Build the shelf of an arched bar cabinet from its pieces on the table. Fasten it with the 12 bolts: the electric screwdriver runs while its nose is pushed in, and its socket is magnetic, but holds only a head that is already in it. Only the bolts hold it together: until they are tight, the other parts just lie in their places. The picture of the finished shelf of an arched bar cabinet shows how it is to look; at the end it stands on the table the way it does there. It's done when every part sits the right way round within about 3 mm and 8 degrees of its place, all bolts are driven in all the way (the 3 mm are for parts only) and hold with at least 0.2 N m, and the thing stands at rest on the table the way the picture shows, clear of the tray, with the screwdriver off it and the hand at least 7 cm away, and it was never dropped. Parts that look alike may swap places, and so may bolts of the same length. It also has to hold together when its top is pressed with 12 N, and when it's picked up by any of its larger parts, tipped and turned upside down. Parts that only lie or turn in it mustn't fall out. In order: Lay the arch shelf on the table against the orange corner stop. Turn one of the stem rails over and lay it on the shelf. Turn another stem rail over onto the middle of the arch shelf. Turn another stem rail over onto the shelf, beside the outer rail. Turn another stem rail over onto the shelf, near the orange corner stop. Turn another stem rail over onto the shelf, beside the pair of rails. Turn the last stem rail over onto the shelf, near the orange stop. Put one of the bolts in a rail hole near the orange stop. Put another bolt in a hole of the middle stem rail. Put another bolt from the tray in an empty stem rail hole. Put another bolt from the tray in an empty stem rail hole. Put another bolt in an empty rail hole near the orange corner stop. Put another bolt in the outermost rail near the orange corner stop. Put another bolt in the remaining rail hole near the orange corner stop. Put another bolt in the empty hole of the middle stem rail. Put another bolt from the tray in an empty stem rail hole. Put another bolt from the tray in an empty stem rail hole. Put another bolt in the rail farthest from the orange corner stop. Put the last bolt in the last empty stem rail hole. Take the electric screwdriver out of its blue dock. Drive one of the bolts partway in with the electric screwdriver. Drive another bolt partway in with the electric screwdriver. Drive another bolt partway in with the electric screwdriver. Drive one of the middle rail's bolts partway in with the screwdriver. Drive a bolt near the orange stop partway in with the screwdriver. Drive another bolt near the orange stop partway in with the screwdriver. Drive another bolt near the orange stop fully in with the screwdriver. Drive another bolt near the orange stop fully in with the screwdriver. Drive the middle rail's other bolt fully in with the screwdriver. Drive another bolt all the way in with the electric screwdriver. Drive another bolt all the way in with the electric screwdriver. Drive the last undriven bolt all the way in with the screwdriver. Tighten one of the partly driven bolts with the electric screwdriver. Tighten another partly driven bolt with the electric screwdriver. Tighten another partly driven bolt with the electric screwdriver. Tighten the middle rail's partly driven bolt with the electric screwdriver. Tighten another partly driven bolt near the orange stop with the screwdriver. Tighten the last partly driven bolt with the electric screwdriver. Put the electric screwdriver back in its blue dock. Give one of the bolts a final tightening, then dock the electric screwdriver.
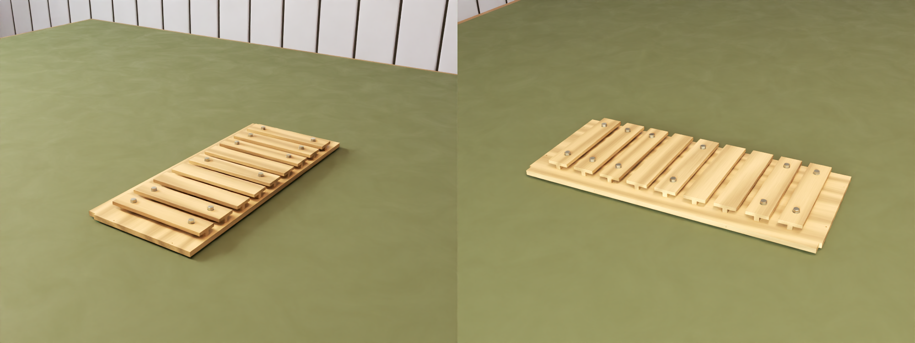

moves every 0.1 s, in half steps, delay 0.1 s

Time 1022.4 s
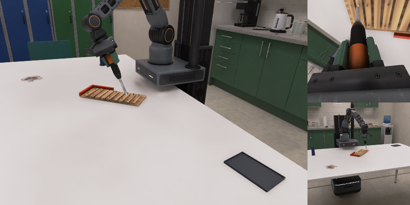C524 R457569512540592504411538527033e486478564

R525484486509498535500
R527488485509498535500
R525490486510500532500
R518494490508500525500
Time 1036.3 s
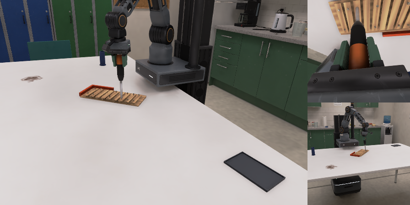C524 R464572513506600507402504521033e496473569

R503498491505500503500
R501498489507500502500
R503498489506500500500
R503498491504500501500
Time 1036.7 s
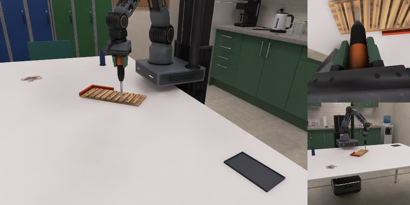C524 R464572511504599512402502521033e496474566

R504498493505500503500
R502498493
hold
R500500500
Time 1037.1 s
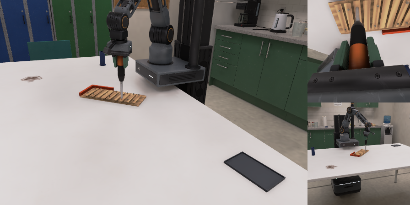C524 R465572509503599514402500521033e496475564

hold
R500502500502500499500
hold
R500498500500500500500
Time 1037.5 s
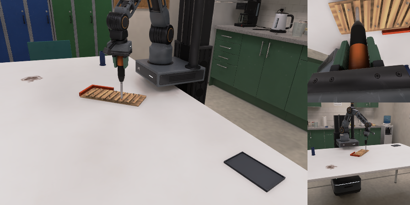C524 R465572509503599515402500521033e496475564

hold
hold
hold
hold
hold
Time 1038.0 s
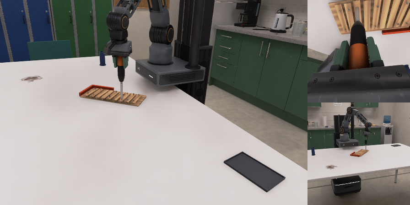C524 R465572509503599515402500521033e496475564

hold
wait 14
R501498502
hold
R499500502
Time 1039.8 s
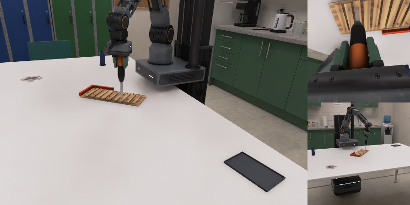C524 R465572509503599515402500521033e496475564

R499500502
R499498502
hold
hold
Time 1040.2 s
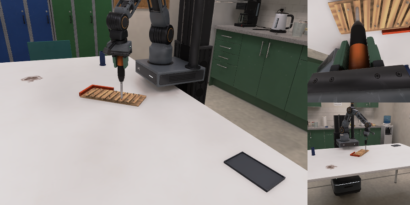C524 R465572510503599515402500521033e496475564

hold
hold
hold
hold
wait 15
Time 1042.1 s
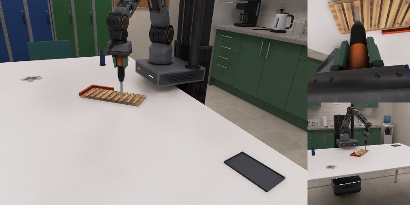C524 R465572510503599515402500521033e496475564

R501500502
R501502502
R501504502
R500506500
R500506500
